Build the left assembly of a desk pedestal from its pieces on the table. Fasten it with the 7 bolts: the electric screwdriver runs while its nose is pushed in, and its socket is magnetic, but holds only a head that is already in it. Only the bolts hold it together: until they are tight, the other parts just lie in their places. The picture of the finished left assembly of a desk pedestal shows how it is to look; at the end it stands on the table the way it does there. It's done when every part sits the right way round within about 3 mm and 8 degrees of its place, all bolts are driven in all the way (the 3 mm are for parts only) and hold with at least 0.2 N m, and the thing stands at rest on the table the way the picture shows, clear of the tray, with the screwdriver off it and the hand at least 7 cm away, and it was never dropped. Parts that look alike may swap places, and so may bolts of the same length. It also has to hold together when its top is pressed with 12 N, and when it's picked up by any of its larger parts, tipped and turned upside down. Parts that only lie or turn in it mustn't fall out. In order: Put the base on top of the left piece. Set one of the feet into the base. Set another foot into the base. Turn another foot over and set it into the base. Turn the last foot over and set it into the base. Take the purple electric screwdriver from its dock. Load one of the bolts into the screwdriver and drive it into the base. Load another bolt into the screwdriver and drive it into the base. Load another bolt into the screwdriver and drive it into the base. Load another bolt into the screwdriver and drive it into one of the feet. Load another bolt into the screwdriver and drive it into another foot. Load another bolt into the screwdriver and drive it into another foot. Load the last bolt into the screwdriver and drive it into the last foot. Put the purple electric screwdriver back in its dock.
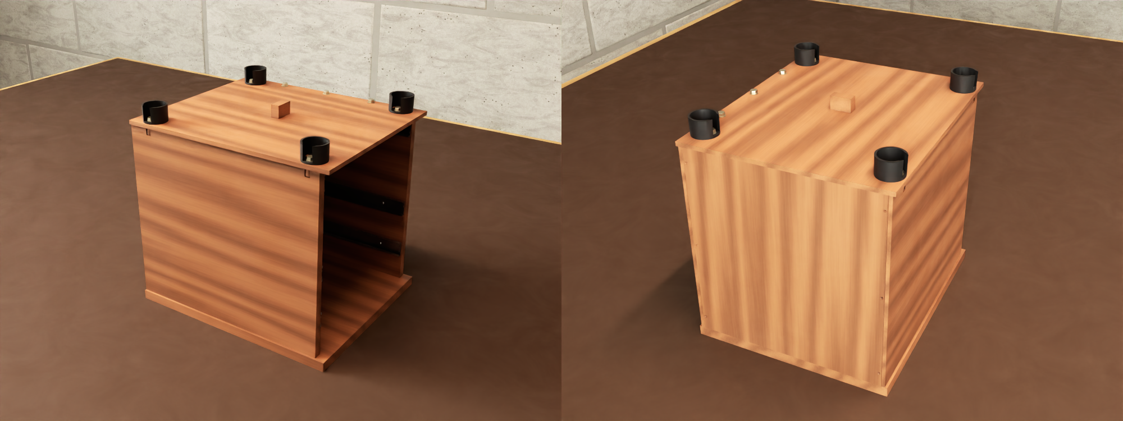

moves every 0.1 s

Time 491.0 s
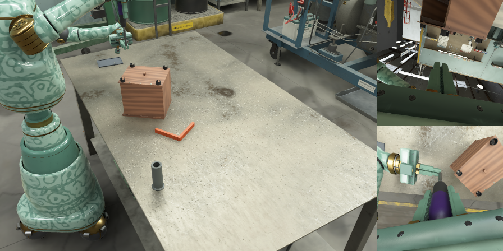C537 R420640650500600500574500433030e419588578 L420677649539503408592501540003e326676691

hold
hold
L500500499500500500514
L500500499500500500510
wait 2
R500495499 L497500504
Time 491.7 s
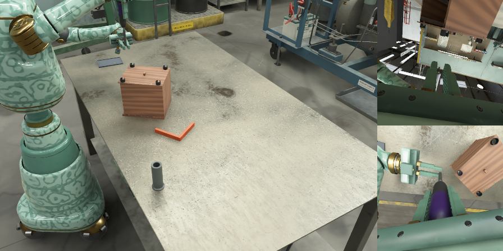C537 R420640650500600500574500433030e419588578 L420677649539503408592501539013e326676691

R500489499 L494502512
R506489496 L490507521505501496500
R516496492 L487512528515502489500
R527503486 L486516531524503484500
R532507483 L486520532528505482500
